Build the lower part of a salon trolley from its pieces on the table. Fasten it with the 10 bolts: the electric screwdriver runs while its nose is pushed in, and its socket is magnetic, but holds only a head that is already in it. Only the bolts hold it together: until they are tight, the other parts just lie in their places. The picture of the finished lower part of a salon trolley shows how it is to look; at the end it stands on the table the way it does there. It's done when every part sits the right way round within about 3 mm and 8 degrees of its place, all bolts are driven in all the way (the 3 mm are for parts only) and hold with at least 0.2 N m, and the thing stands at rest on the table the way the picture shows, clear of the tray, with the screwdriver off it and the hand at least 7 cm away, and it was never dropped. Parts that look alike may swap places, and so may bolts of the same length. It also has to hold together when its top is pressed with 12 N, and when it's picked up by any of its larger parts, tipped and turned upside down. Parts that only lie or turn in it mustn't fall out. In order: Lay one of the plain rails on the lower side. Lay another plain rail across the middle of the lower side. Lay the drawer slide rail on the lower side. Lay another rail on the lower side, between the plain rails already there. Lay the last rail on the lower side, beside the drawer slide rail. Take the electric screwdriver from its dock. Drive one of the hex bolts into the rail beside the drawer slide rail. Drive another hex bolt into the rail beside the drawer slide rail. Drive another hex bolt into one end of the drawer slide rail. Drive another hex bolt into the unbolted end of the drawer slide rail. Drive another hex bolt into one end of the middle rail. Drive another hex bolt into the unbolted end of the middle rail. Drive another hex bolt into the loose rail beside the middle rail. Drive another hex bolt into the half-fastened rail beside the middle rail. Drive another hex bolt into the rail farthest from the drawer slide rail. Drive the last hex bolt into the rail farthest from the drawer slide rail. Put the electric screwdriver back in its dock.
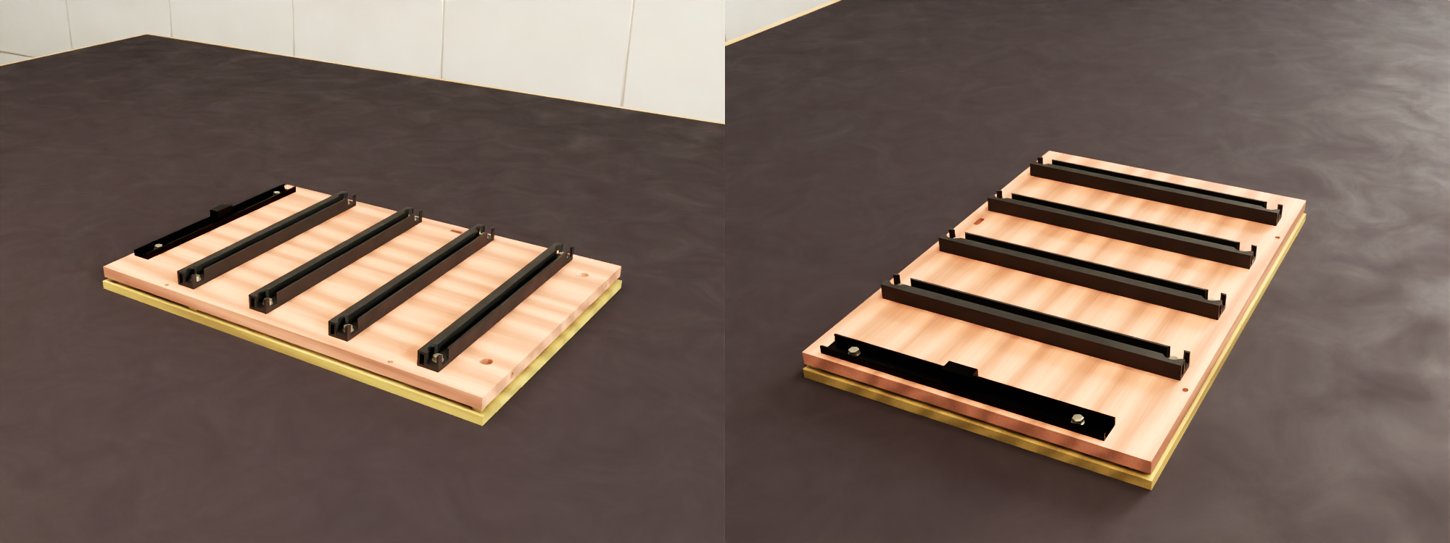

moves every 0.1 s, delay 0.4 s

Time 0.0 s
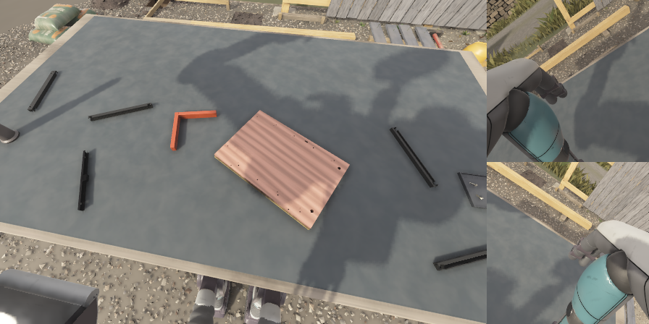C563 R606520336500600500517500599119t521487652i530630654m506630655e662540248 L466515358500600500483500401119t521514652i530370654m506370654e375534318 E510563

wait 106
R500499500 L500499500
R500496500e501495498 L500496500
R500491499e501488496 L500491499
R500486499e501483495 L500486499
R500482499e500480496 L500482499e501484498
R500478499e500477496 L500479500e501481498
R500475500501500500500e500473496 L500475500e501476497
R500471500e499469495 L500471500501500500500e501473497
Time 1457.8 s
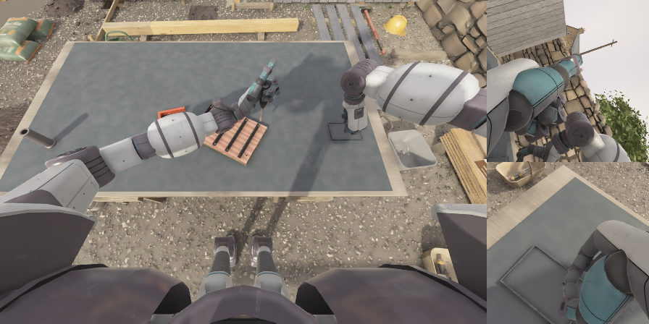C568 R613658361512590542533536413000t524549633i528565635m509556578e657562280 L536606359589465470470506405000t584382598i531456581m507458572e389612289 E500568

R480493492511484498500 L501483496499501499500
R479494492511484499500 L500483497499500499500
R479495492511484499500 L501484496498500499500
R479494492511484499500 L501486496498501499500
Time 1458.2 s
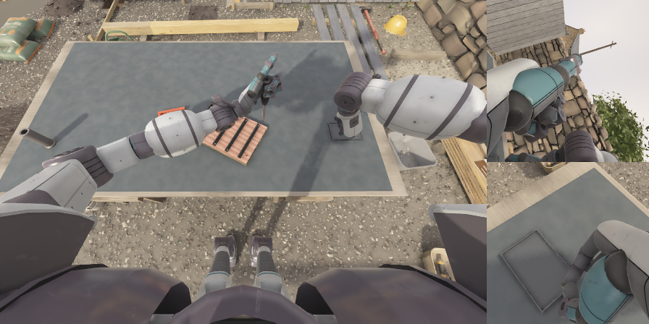C568 R603655358502582557553548430000t524549633i528565635m509556578e660561275 L537600357587462469469505405000t584382598i531456581m507458572e388611289 E500568

R480494492511485499500 L501485496499501498500
R480495492511484498500 L500485497
R479496492511484498500 L500485497499500499500
R480495492511484499500 L500483497498501499500
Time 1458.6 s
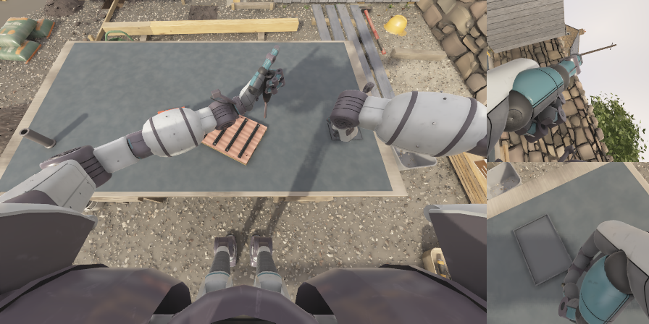C568 R595652356490573567567555450000t524549633i528565635m509556578e662560271 L537594355587460470468503405000t584382598i531456581m507458572e387611289 E500568

R480495492511484499500 L500483495499501499500
R480496493511484499500 L501483495499501499500
R480496494511484499500 L501484495499500499500
R481496494511484498500e503499492 L501483496499500499500
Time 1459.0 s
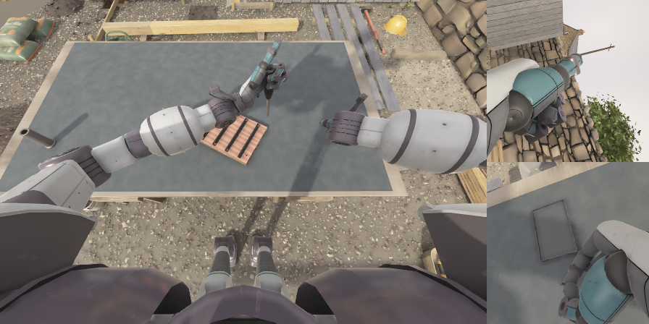C568 R584649352473561575578559479000t525549633i528565635m509556578e664560265 L537586354585457470467502406000t584382598i531456581m507458572e387610289 E500568

R481496493512484498500 L501483495499501499500
R480496494512484499500 L500484497499501499500
R479496494511484499500t500504498 L500484498499501498500
R478497494511484499500 L501484497
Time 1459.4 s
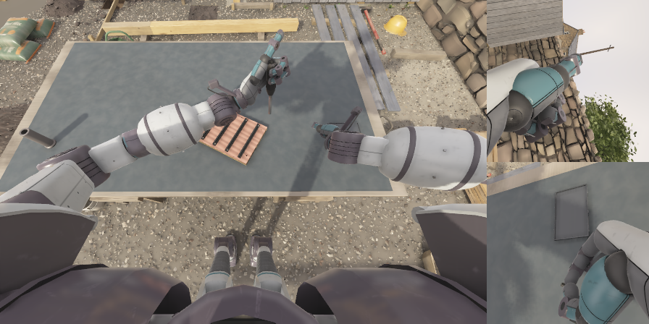C568 R575647349457550575581558507000t525549633i528565635m509556578e665561261 L538579352584455470467501406000t584382598i531456581m507458572e386610288 E500568

R478497495511484499500 L501484496498500499500
R478497496511484499500 L501484495498500499500
R479497496511484499500 L502485495499501499500
R480497497511484499500 L502485496499501499500
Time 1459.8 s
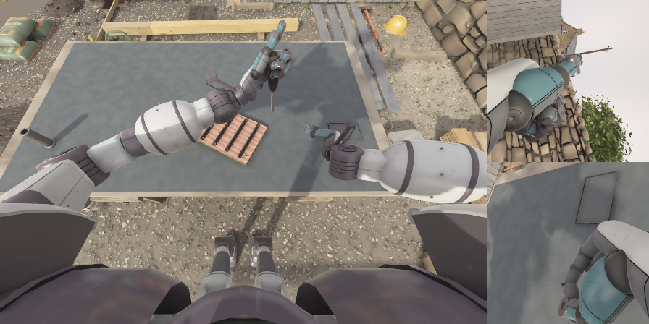C568 R565644347441539570577553535000t524549633i528565635m509556578e666561258 L538572351582452469465500406000t584382598i531456581m507458572e387610289 E500568

R480498497511484499500 L502484496499500499500
R478498497511484499500 L502484496499500499500
R478498496511484499500 L501483496499501498500
R479498495511484498500e498503503 L501484496498501498500
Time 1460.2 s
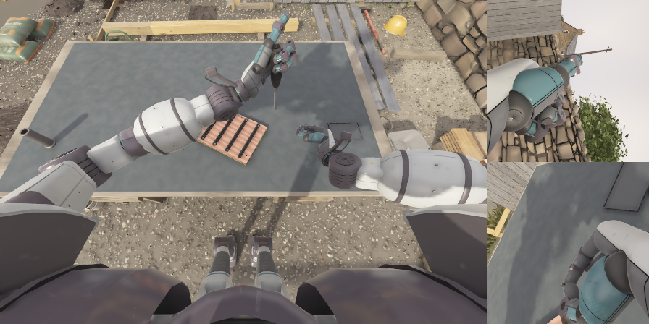C568 R556643345428531561568545557000t524549633i528565635m509556578e666563257 L538566349581450470464499407000t584382598i531456581m507458572e387611288 E500568

R482498495510485498500 L501486497
R485497497509487499500 L501487497499500499500
R489499497507490500500 L501490498
R493499499505493500500 L501492499
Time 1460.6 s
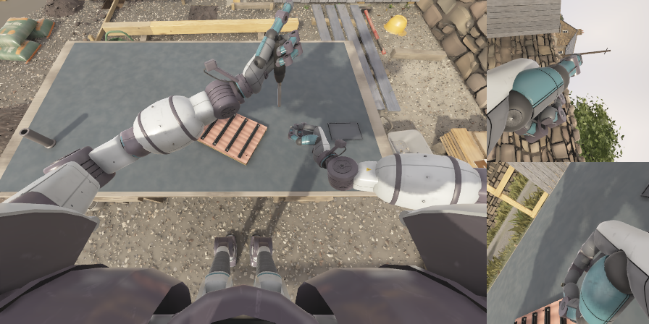C568 R545641342414524545551531580000t524549633i528565635m509556578e665565257 L539559347579447470463497407000t584382598i531456581m507458572e389613288 E500568

R496499500502496500500 L501495499
R498500501
hold
R500500500501500500500
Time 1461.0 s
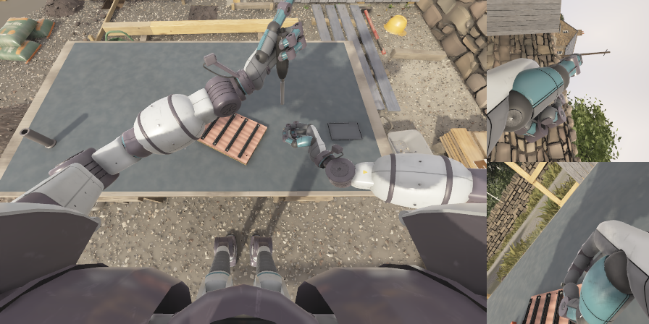C568 R539640340409521535539522589000t524549633i528565635m509556578e665566258 L539555347579445471463497407000t584382598i531456581m507458572e391614288 E500568

hold
hold
hold
hold
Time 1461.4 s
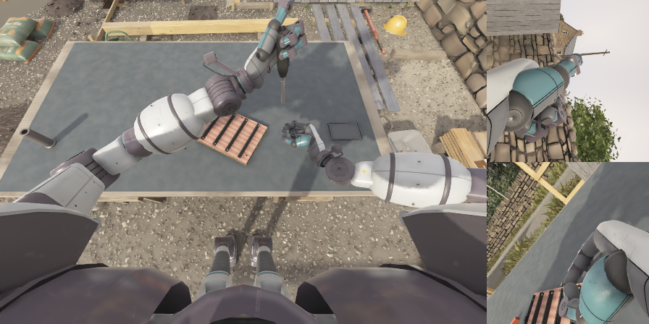C568 R539640340408521533537521591000t524549633i528565635m509556578e665567258 L539554347579445471463497407000t584382598i531456581m507458572e391614288 E500568

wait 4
Rt501504498
hold
L500499500
hold
Ri500498500
hold
hold
hold
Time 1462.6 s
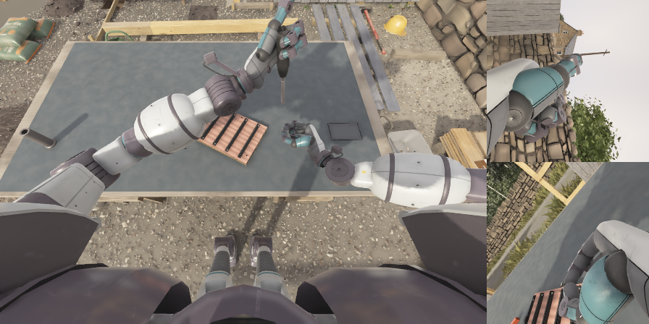C568 R539640340408521533537520591000t524550633i528565635m509556578e664567258 L539554347579445471463497407000t584382598i531456581m507458572e391614288 E500568

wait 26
Rt501504497
hold
hold
hold
hold
hold
hold
hold
hold
hold
hold
hold
hold
hold
hold
hold
hold
hold
hold
hold
hold
Ri500499500
hold
hold
hold
hold
hold
hold
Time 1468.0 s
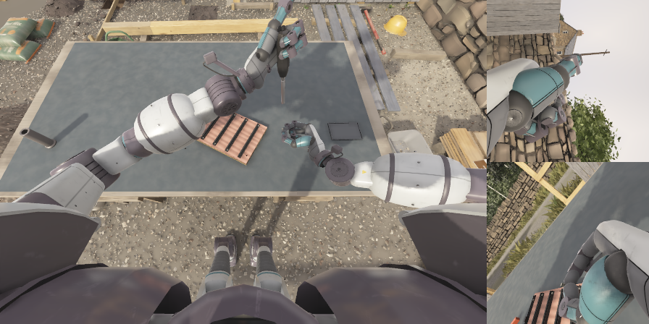C568 R539640340408521533537520591000t524549633i528565635m509556578e664567258 L539554347579445471463497407000t584382598i531456581m507458572e391614288 E500568

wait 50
L500500500500501500500
L500504499500502500500
L499510499500504499500
L497519499500507497500
L494527498500510495500e489478516
L493535498500512493500
L493539496500513493500
L495535496500511495500
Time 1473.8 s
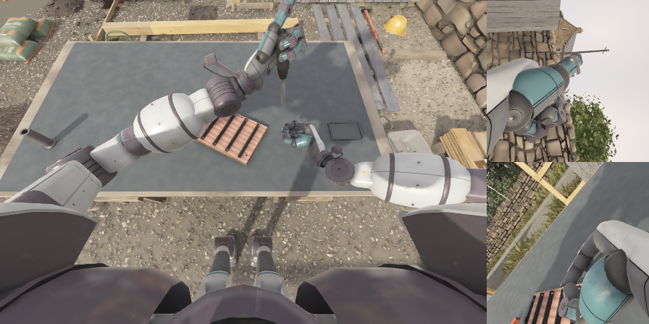C568 R539640340408521533537520591000t524549633i528565635m509556578e664567258 L539557346576444468459497409000t584382598i531456581m507458572e388609291 E500568

L499529496501509496500
L502521496
L503516496501503499500
L503510496
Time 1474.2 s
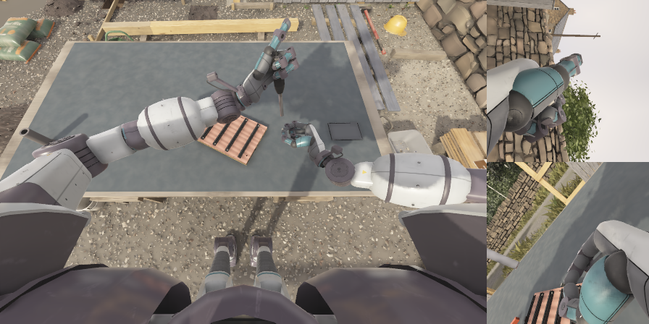C568 R539640340408521533537520591000t524549633i528565635m509556578e665567258 L535572344564437457445501416000t584382598i531456581m507458572e387604296 E500568

R500500500 L502505498
hold
hold
hold
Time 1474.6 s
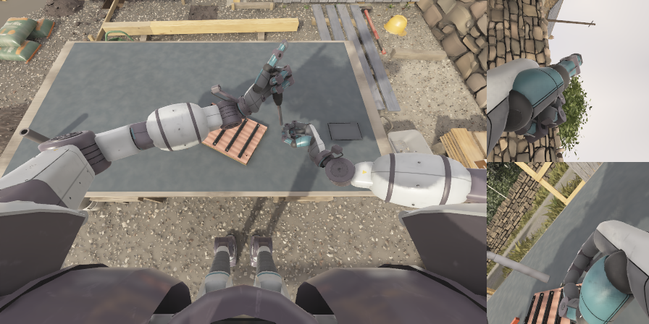C568 R538640340408521533537520591000t524549633i528565635m509556578e664567258 L536581342559435452440504420000t584382598i531456581m507458572e390605297 E500568

L500500499
hold
hold
L500499500
hold
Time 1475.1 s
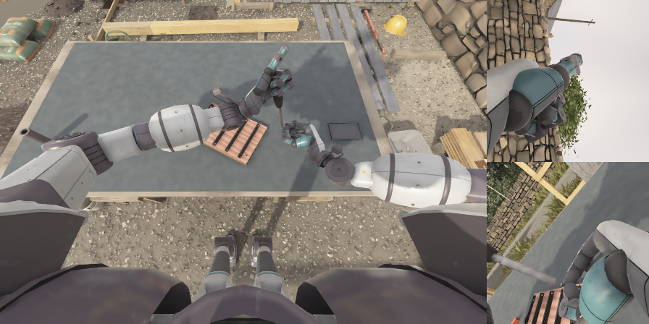C568 R539640340408521533537520591000t524549633i528565635m509556578e664567258 L536582342559435452439504421000t584382598i531456581m507458572e390605297 E500568

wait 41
L501501499500499500500
L503503497
L503503497500499501500
L502502498
hold
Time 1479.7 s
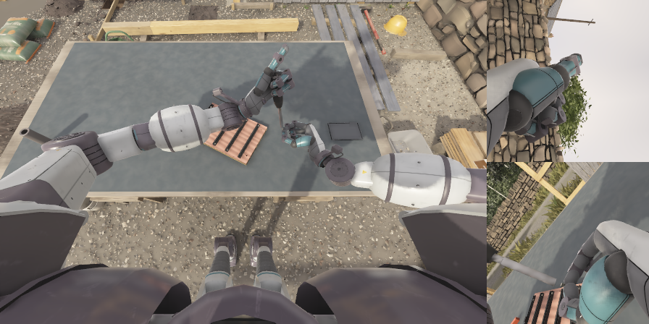C568 R539640340408521533537520591000t524549633i528565635m509556578e664567258 L536582342559435452440504420000t584382598i531456581m507458572e390605297 E500568

L501501499
L501501499
L500501499
L500501499
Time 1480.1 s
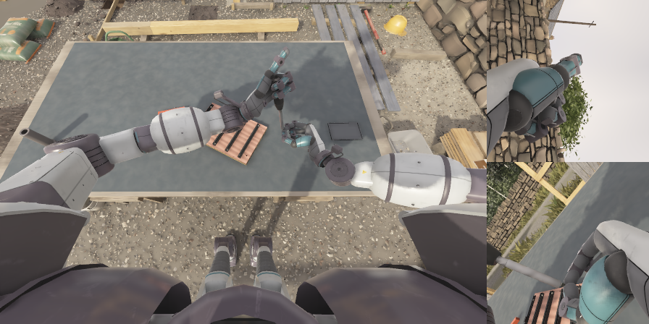C568 R539640340408521533537520591000t524549633i528565635m509556578e664567258 L537583341560435453441503420000t584382598i531456581m507458572e391607296 E500568

hold
hold
L500500499
hold
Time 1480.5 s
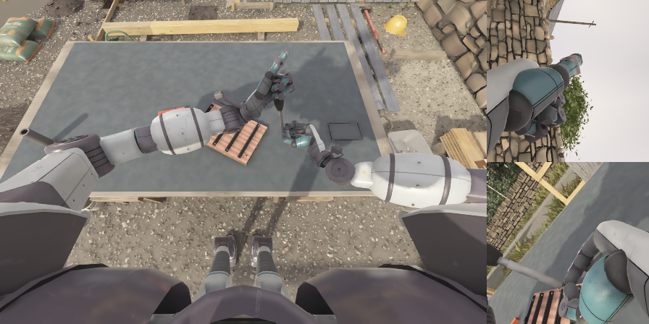C568 R539640340408521533537520591000t524549633i528565635m509556578e664567258 L537584341560435453441503420000t584382598i531456581m507458572e391607296 E500568

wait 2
R500499500
L499498500
L498497500
L498495501
L499493501
L499492501
L499493501500500500500
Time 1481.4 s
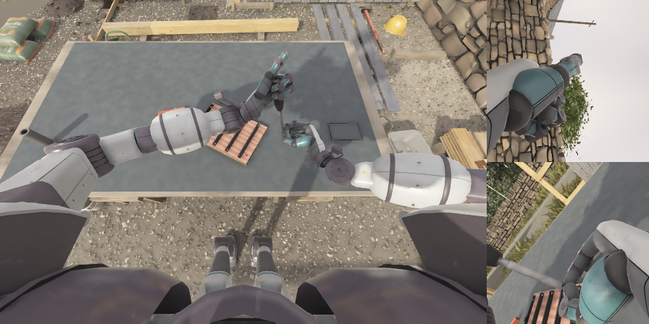C568 R539640340408520533537520591000t524549633i528565635m509556578e664567258 L537584341560435453441504420000t584382598i531456581m507458572e390606296 E500568

hold
L500498500
hold
hold
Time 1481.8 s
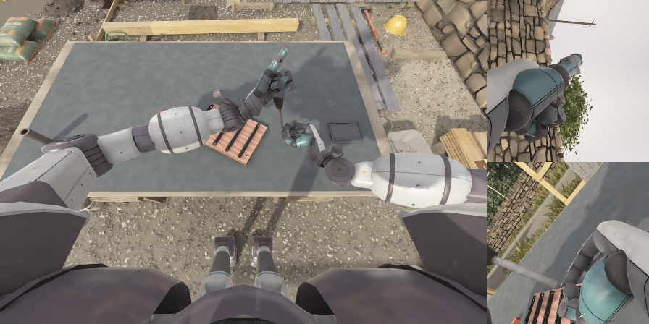C568 R539640340408520533537520591000t524549633i528565635m509556578e665567258 L536582341560435453441503420000t584382598i531456581m507458572e390606296 E500568

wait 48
L501500500
L501502500500499501500
L502504501500497501500
L502505501499497501500
L502504501499497501500
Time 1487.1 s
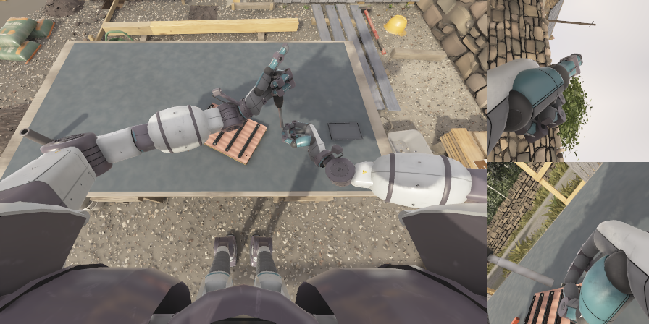C568 R539640340408521533537520591000t524549633i528565635m509556578e665567258 L536581341560435453441503420000t584382598i531456581m507458572e389606296 E500568

L502503500
L501502500
L501501500
L501501500
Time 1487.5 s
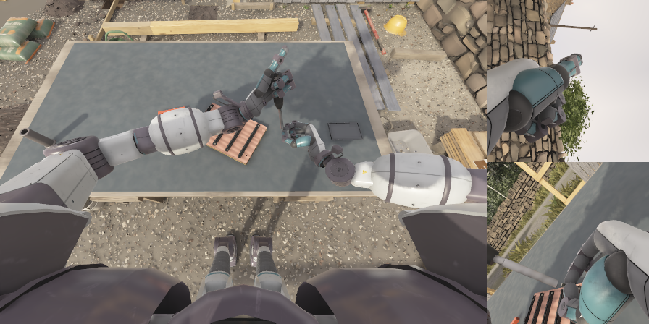C568 R539640340408521533537520591000t524549633i528565635m509556578e665567258 L537583342562435456444502417000t584382598i531456581m507458572e390608294 E500568

L501501499
L500501499
L500501499
hold
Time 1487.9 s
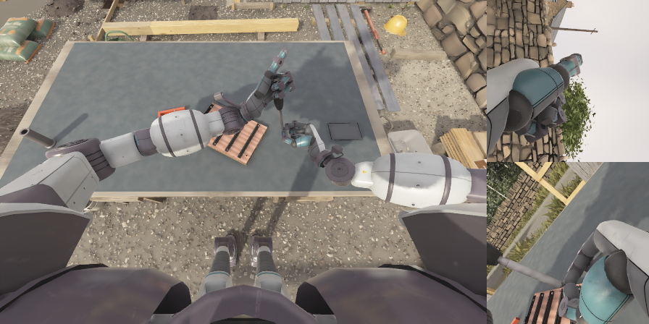C568 R539640340408521533537520591000t524549633i528565635m509556578e665567258 L538584342562435457444501417000t584382598i531456581m507458572e391609294 E500568

hold
hold
hold
hold
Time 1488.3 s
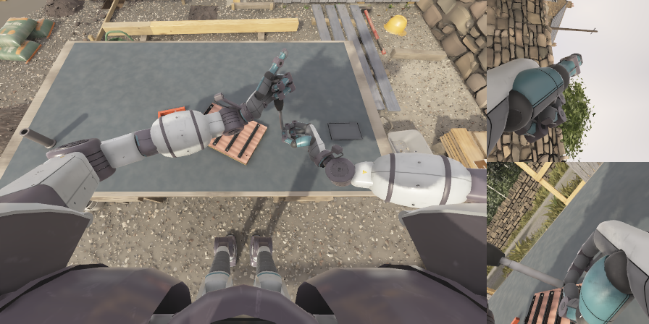C568 R539640340408521533537520591000t524549633i528565635m509556578e665567258 L538584342562435457444502417000t584382598i531456581m507458572e391609294 E500568

hold
L500499500
L500498500
L499496501
L499494501
L499493502
Rt501505497i500498499 L499494502
L498495502
Rt500502500i501497498
hold
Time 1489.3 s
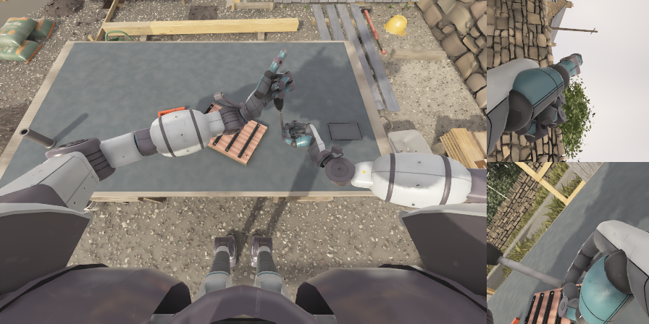C568 R539640340408521533537520591000t524549633i528565635m509556578e665567258 L537583342562435457444502417000t584382598i531456581m507458572e390608294 E500568

hold
hold
Rt500502499
hold
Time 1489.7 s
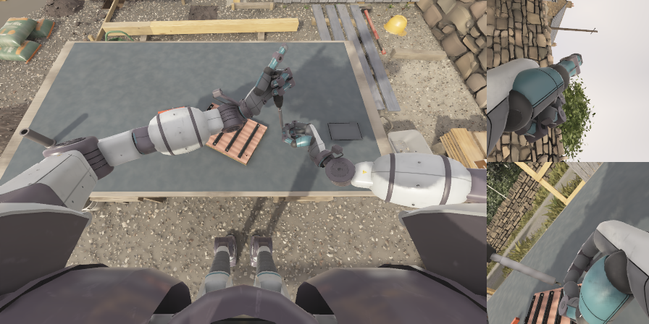C568 R539640340408521533537520591000t525551632i528564635m509556578e665567258 L537581343562435457444502417000t584382598i531456581m507458572e390607295 E500568

hold
hold
hold
hold
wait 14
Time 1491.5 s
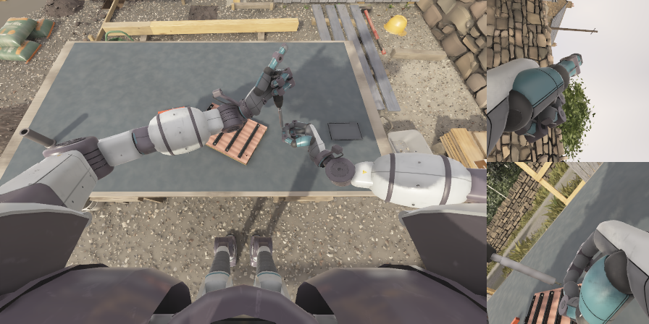C568 R539640340408521533537520591000t525551632i528564635m509556578e665567258 L537581343562435457444501417000t584382598i531456581m507458572e390607295 E500568

hold
hold
hold
hold
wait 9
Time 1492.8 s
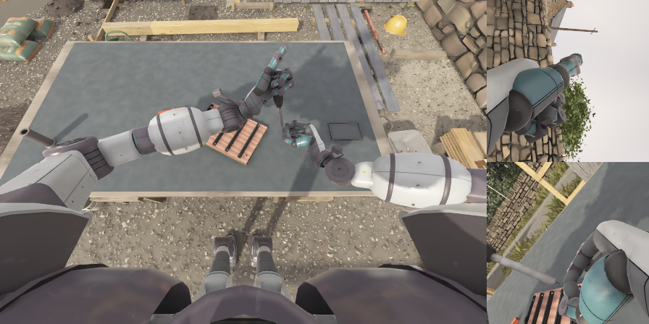C568 R539640340408521533537520591000t525551632i528564635m509556578e665567258 L537581343562435457444501417000t584382598i531456581m507458572e390607295 E500568

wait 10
R502500499 L499498499
R505499498 L498497498501500501500
R510495497 L492499494502500502500
R515492496 L486502488504500504500
R521489500 L480509481506500506500
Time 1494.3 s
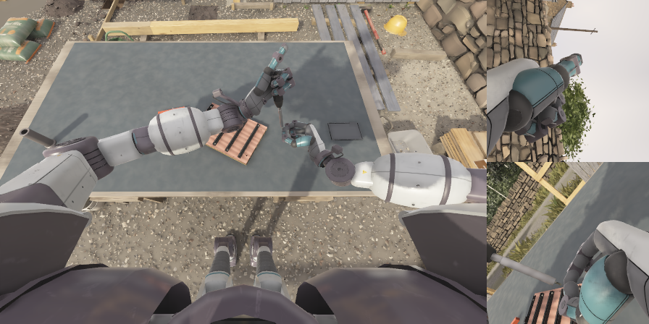C568 R539640340408521533537520591000t525551632i528564635m509556578e665567258 L537581343562435457444501417000t584382598i531456581m507458572e389607295 E500568

R525485507 L476516476507500508500
R529481515 L474522473508500509500
R531477520 L475525473509500508500
R532475521 L476528474508500508500
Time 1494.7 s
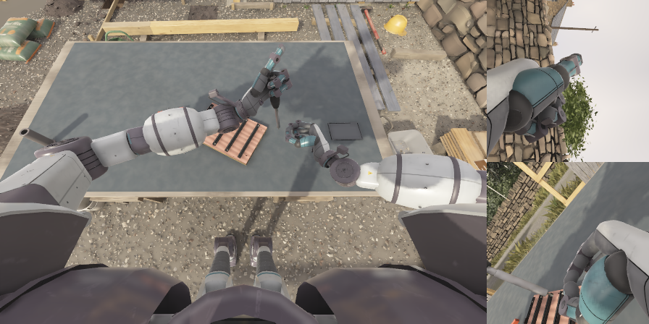C568 R544638339408521533537520591000t525551632i528564635m509556578e667562253 L533582339565439455444502417000t584382598i531456581m507458572e382604292 E500568

R534475521 L476528474508500508500
R534473522 L477529475508500507500
R533472524 L479530478507500506500
R533473525 L484529483505501505500
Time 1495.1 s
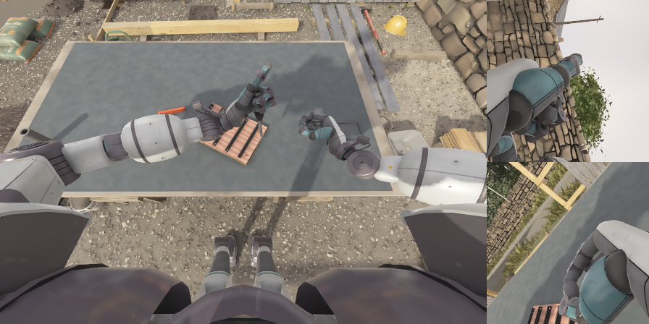C568 R556629346408521533537520591000t525551632i528564635m509556578e671552247 L523592328572452450445505417000t584382598i531456581m507458572e370598284 E500568

R533474525 L490527490503501504500
R530476522 L496523496
R526478519 L500520499
R520484514 L502514499501501501500
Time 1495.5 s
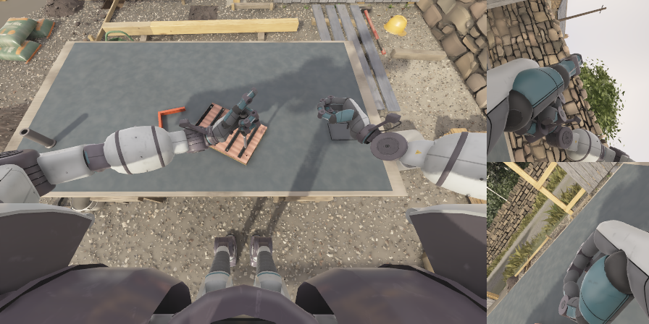C568 R570618356408520533537520591000t525551632i528564635m509556578e673544241 L513605318577464447445507417000t584382598i531456581m507458572e363595277 E500568

R513491509 L501509500
R507496505 L500503500
L500501500501500501500
hold
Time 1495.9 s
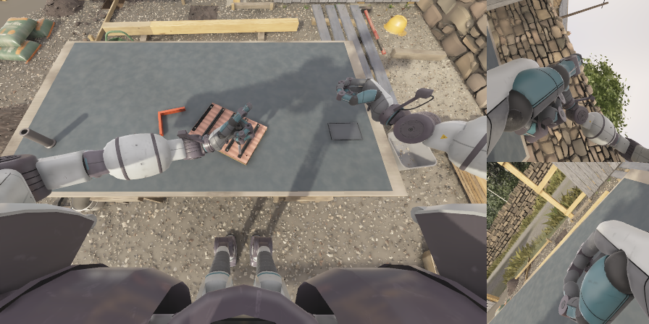C568 R581609364408521533537520591000t525551632i528564635m509556578e674540238 L512614316577466446445507417000t584382598i531456581m507458572e363596276 E500568

L500499500
hold
hold
hold
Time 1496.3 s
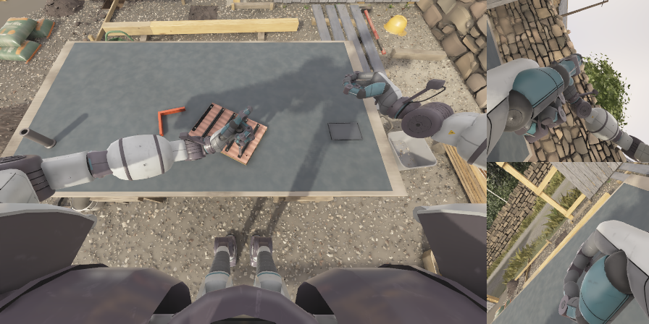C568 R585606366408521533537520591000t525551632i528564635m509556578e674539238 L512617316577467445444507417000t584382598i531456581m507458572e364597276 E500568

hold
hold
R500499500
hold
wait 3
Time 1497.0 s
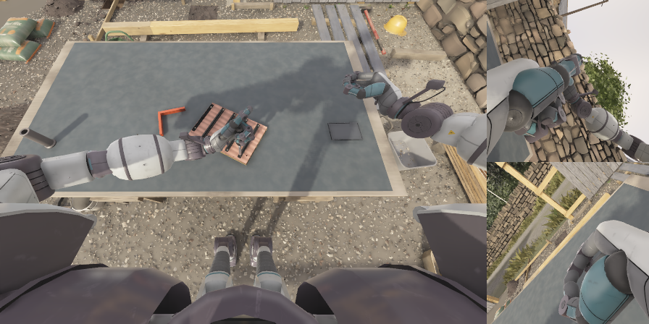C568 R585607366408520533537520591000t525551632i528564635m509556578e674539238 L512617316577467445444507417000t584382598i531456581m507458572e364597277 E500568

hold
hold
hold
hold
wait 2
